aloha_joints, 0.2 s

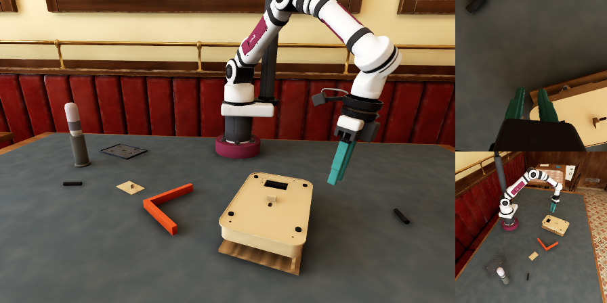R joints -31 46 80 -24 71 -36, 397 221 95, -7 -11 -99, 75 -66 2, 20. Camera 898 12 334, -93 -5 -35, -6 100 1
[-0.540, 0.807, 1.389, -0.417, 1.246, -0.621, 0.24]

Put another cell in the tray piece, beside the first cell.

[-0.580, 0.807, 1.396, -0.422, 1.193, -0.847, 0.24]
